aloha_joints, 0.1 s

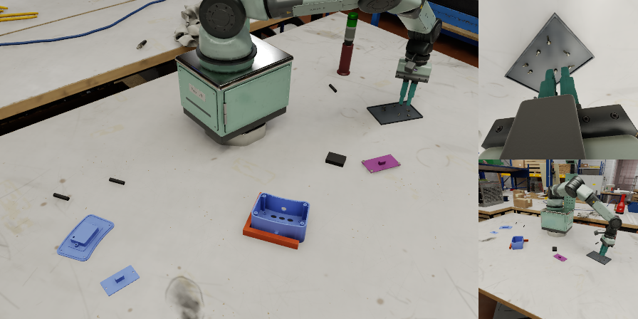R joints -41 74 43 75 -61 62 -22, 274 462 50, 9 -15 -98, 86 52 0, 11. Camera 875 -688 816, -59 48 -65, 63 78 0
[-0.711, 1.300, 0.751, 1.306, -1.064, 1.076, -0.379, 0.12]

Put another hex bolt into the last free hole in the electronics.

[-0.700, 1.336, 0.818, 1.300, -1.081, 0.995, -0.391, 0.12]
